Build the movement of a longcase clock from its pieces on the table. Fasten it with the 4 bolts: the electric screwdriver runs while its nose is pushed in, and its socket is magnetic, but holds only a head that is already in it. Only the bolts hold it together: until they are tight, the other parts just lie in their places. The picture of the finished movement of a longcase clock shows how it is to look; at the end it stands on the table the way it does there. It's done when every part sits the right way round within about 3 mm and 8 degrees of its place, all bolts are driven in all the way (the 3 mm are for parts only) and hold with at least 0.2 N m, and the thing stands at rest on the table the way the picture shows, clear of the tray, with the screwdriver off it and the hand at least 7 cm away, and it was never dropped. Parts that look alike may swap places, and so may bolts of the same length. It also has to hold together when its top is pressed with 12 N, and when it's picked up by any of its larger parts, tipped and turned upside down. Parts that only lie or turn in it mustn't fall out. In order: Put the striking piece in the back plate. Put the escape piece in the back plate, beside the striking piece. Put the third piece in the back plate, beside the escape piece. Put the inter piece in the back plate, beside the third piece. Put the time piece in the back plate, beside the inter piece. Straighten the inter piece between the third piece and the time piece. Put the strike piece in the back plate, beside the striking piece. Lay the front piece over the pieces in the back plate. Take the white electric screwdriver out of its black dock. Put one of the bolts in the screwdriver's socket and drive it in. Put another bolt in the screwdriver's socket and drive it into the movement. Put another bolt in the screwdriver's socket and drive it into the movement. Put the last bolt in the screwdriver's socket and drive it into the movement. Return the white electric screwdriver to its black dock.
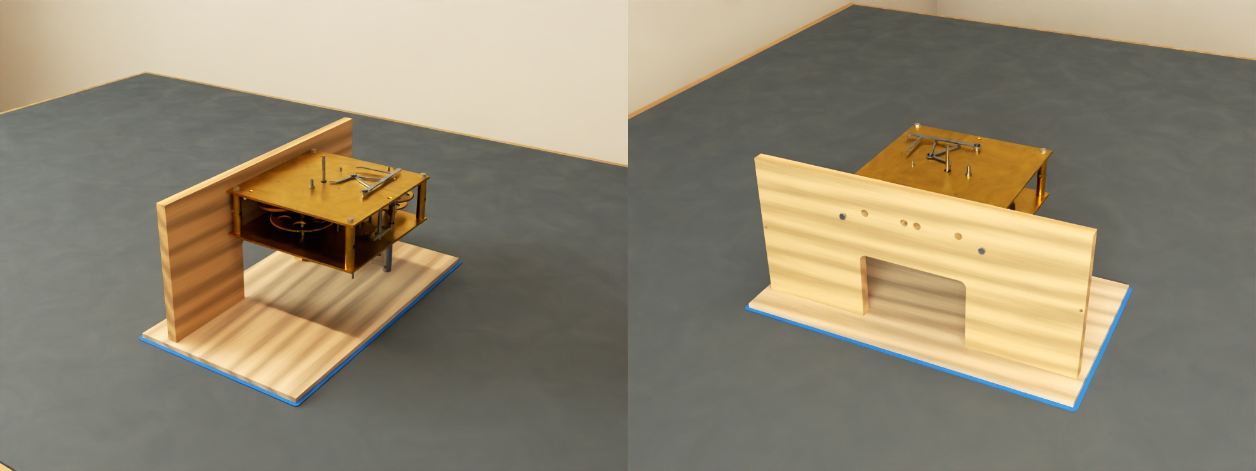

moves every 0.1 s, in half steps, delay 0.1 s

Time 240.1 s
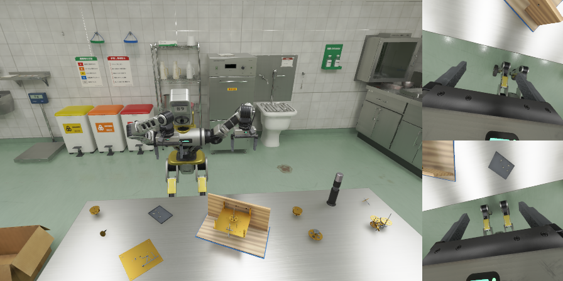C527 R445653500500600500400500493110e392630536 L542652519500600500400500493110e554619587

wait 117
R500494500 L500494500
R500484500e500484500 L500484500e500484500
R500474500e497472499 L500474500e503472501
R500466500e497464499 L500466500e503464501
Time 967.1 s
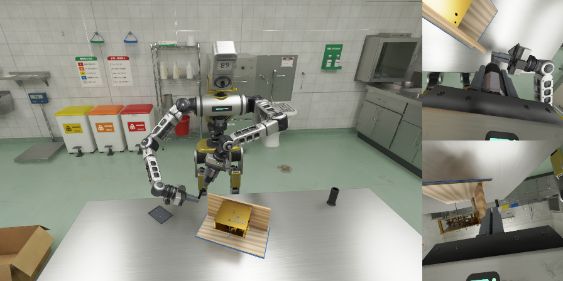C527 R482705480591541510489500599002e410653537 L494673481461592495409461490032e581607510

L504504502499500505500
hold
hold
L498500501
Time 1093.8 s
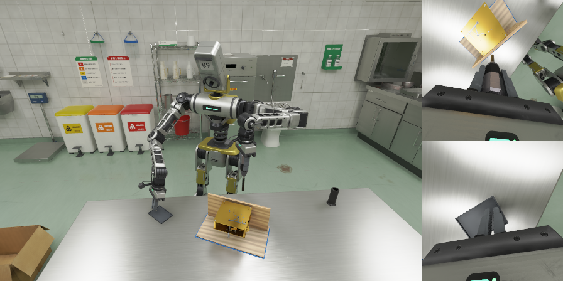C527 R421722481477596486447500584006e415652557 L535642460500600500473500596032e598597494

R497518499
R497516499
R497512499
R497510499
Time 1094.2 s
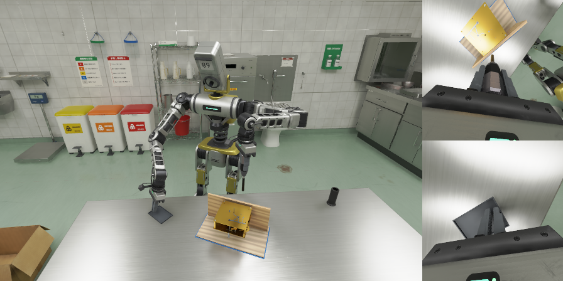C527 R420725481477596486447500585006e416653557 L535642460500600500473500596032e598597494

R497510499
hold
hold
R498504501500500500503
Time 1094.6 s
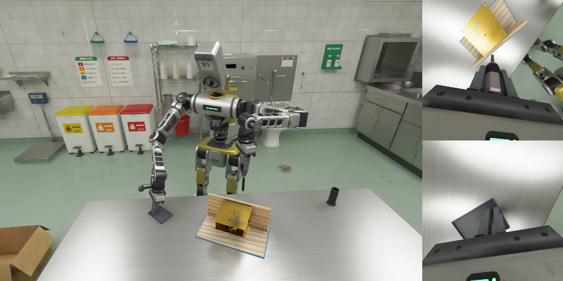C527 R420726481477596486447500585006e417653556 L535642461500600500473500596032e598597494

R498504501500500500503
hold
hold
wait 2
R497504502500500500503
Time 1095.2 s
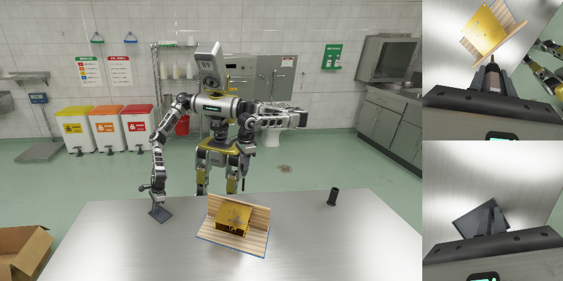C527 R420726481477596485446500584009e417653556 L535642460500600500473500596032e598597494

R497504502500500500503
R496504505502502499496
hold
R498504504500500500500
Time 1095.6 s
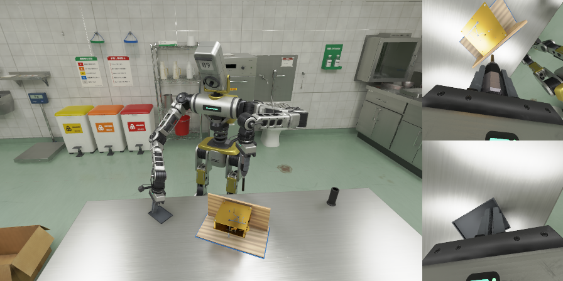C527 R420726481478596486447500585004e417653556 L535642460500600500473500596032e598597494

hold
hold
hold
R497504502501500502495
hold
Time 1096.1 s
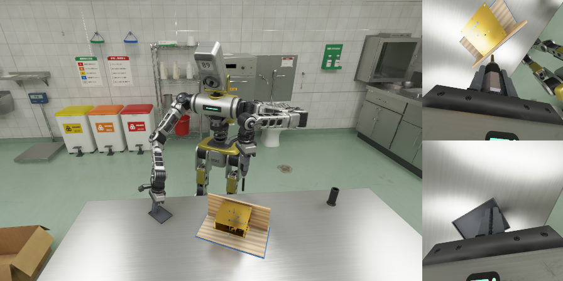C527 R420726481478596485447500584003e417653556 L535642460500600500473500596032e598597494

R498504501
hold
hold
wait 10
R498502501500500500509
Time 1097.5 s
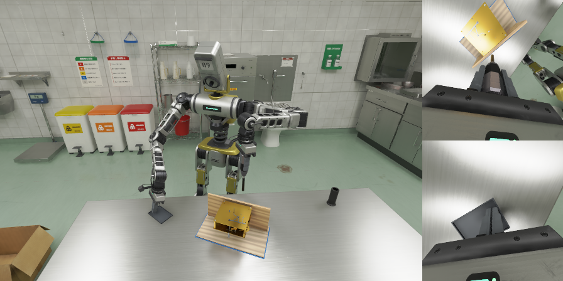C527 R420726481477596485446500584001e417653556 L535642461500600500473500596032e598597494

R498496501
R498488501501500497500
R501486497509500488500
R500492493516500476500
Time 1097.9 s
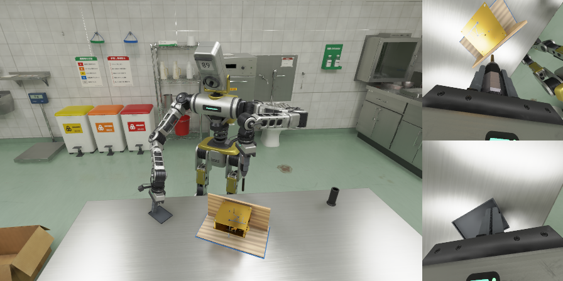C527 R420725481478596486446500584002e416653557 L535642460500600500473500596032e598597494

R502500492515500475500
R501506495511500479500
R502506496507500489500
R502508499
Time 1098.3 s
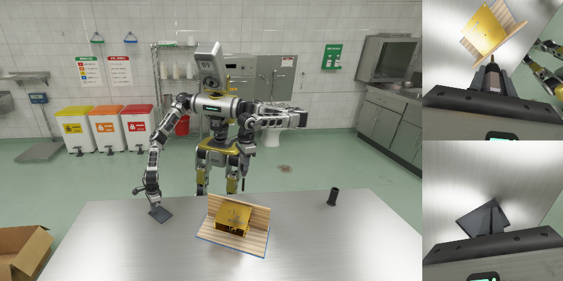C527 R420725479495600496446500584002e420650551 L535642460500600500473500596032e598597494

R500510500
R499512503
R501508502
hold
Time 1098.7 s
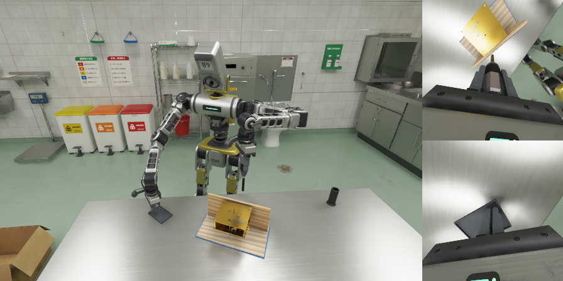C527 R420727479496600497446500584002e421650550 L535642460500600500473500596032e598597494

R500496500
R500486500
R498472501
R499464503
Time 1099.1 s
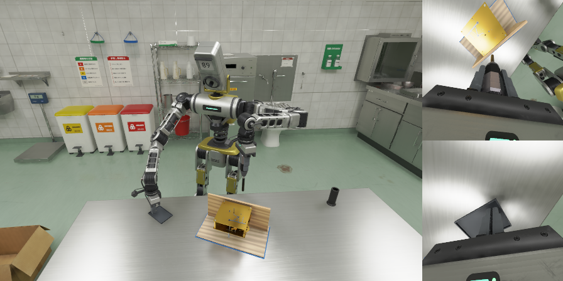C527 R420725479496600497446500584002e421650550 L535642460500600500473500596032e598597494

R499466503e480488505
R500474500
R500486500
hold
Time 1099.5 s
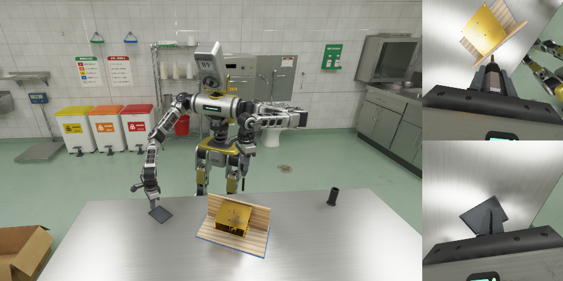C527 R420718480496600497446500584002e417648551 L535642460500600500473500596032e598597494

R500500500
hold
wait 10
R508500502499504494500 L495498503500498500500
R526500505494514483500 L478496511501490502500
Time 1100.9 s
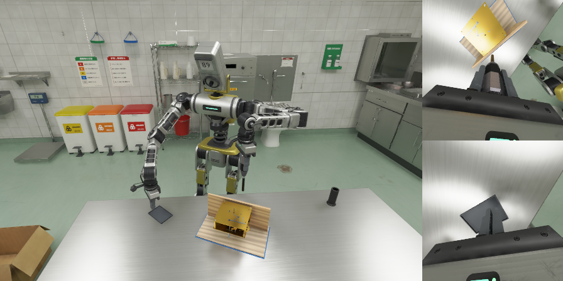C527 R420718480496600497446500584002e417647551 L535642460500600500473500596032e598597494

R546500510490524471500 L458496519502482503500
R562498514488532461500 L438496528500472504500
R570498516488536453500 L423498535501466506500
R573498517492536451500 L416498539504464507500
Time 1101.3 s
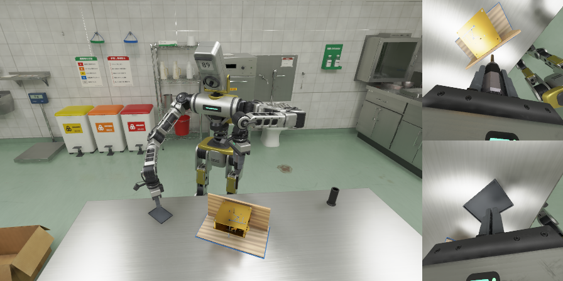C527 R430718482515598490463515592002e414652558 L526642464498600501460499592032e593596492

R572498515494534452500 L414498543506462506500e446486477
R570496516498532450500 L414498543504462507500
R570494519499532449500e507536547 L415498542504462507500
R570494519503530447500 L416500539506462506500
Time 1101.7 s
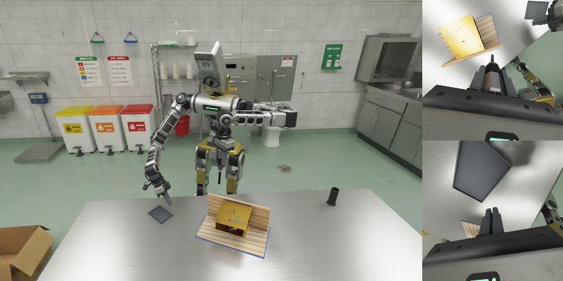C527 R446717485546586478497527596002e415661569 L507642473493600502436494576032e582593486

R569492517505528446500 L415500537506462506500e433486486
R569492517506524445500 L413504538506462506500
R567492518509522445500 L421516536506464506500
R563496516511518449500 L439544530506472506500
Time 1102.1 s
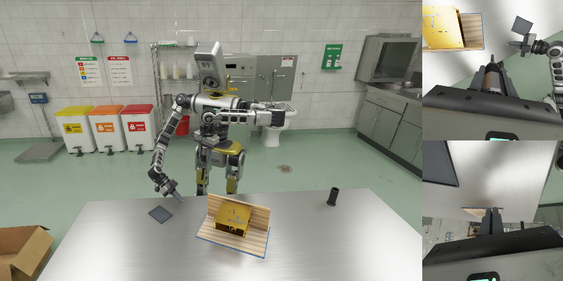C527 R461715489571562467528518594002e420669578 L488642482488599504417488554032e567591483

R553502510509514457500 L459568520505480504500
R532512506506508475500 L480584510e480534494
R512516504502502492500 L494586501
L497576499500500500500
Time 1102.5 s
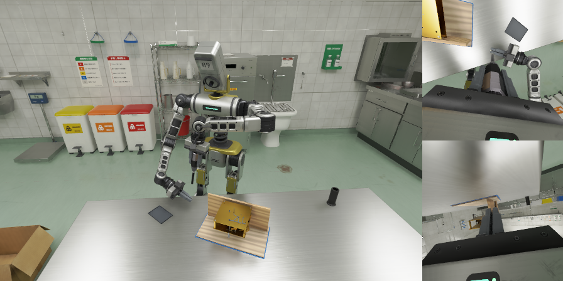C527 R472716491583541462541500591002e428674582 L478656487485599505410484540032e558597481

R500502500500500500500 L497564499
L498556501
L497548502
L496536500e491512501
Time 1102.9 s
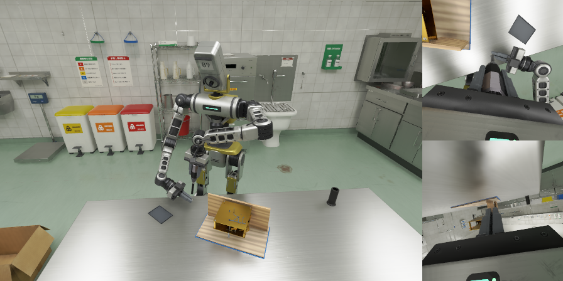C527 R472717492584540462541500591002e429674581 L477672487485599505410484540032e556605481

L497524499
L498508501
L501500502
hold
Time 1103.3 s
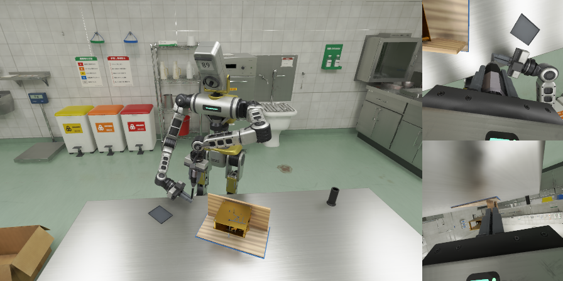C527 R472717492584540462541500591002e428674581 L476678487485599505410484540032e555607481

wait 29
L499500503
L501504506
L502508511
L502510511
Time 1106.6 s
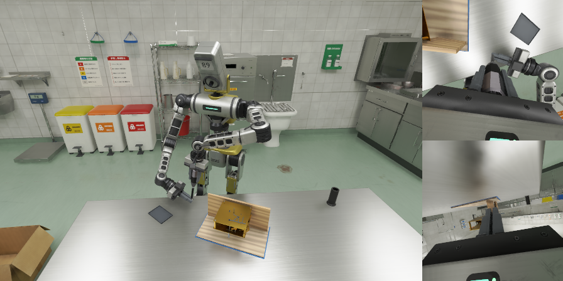C527 R472717492584540462541500591002e428674581 L476678488485599505410484540032e555608481

L501508509
L500506504
L501504502
L500504500
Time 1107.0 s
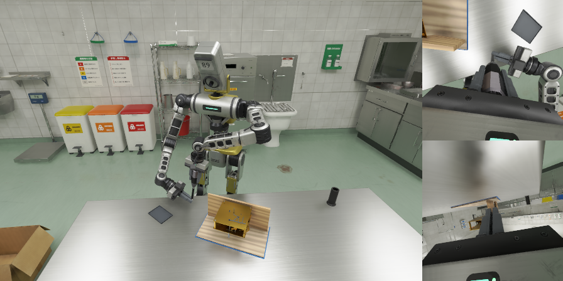C527 R472717492584540462541500591002e428674581 L477681489485599505410484540032e555609481

L500504500
L498504501
L498506501
L499506503
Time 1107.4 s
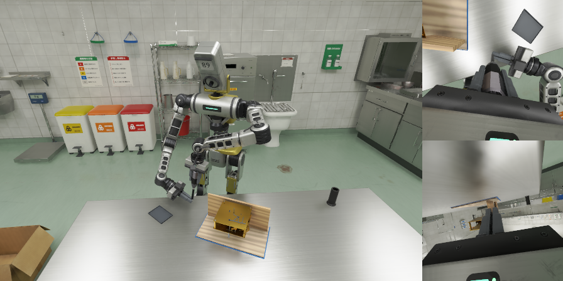C527 R472717492583540462541500591002e428674582 L477682489485599505410485540032e554609481

L499506503
L498506501
L498508501
L497510502
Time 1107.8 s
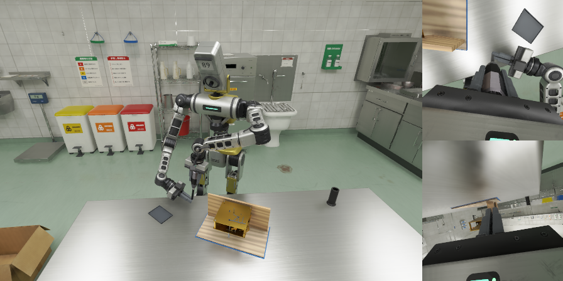C527 R472717492583541462541500591002e428674582 L476682490485599505410485540032e554610481

R502494499
hold
L502506499501500506500
L511508496504500511500
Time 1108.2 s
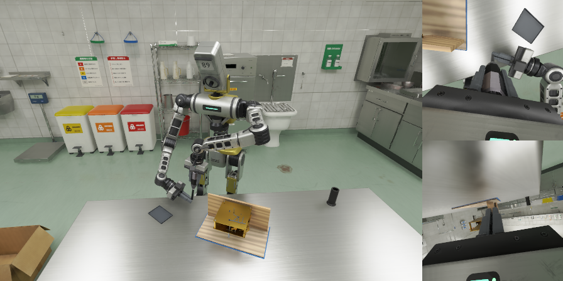C527 R472718492583541462541500591002e428674582 L476683490486599505410485540032e554610481

L516510492508500516500
L516510492508500516500
L515510493508500516500
L515510493508500516500
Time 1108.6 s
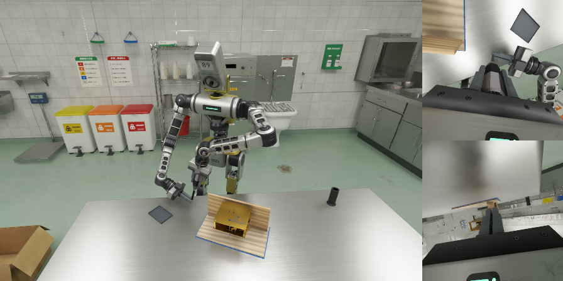C527 R472718492583541462541500591002e428674582 L479684488476597510412474539032e562613481

L515510493507500515500
L515512493507500515500
L510512497504500511500
L501506502499498503500
